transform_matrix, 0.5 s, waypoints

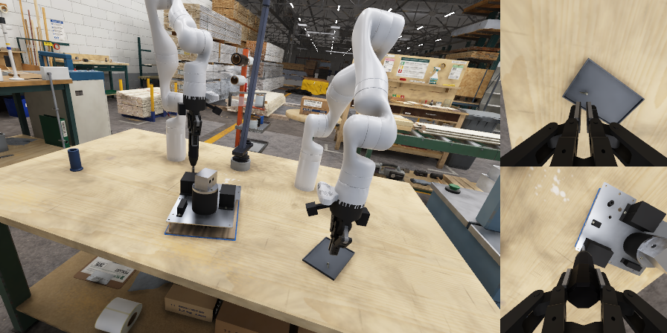R 343 -81 231, 0 0 -100, 77 64 0, 34. L 534 439 78, 0 0 -100, -99 -16 0, 8. Camera 1110 328 501, -89 -22 -39, -28 95 10
right matrix: -0.641 0.768 0.004 0.343 0.768 0.641 -0.005 -0.081 -0.006 0.000 -1.000 0.231; gripper: 0.034
left matrix: 0.158 -0.987 0.003 0.534 -0.987 -0.158 0.002 0.439 -0.002 -0.003 -1.000 0.078; gripper: 0.008

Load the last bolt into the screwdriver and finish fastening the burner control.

right matrix: -0.641 0.768 0.005 0.342 0.768 0.641 -0.011 -0.082 -0.012 -0.003 -1.000 0.225; gripper: 0.024
left matrix: 0.514 -0.858 0.002 0.534 -0.858 -0.514 0.001 0.439 0.000 -0.002 -1.000 0.077; gripper: 0.009
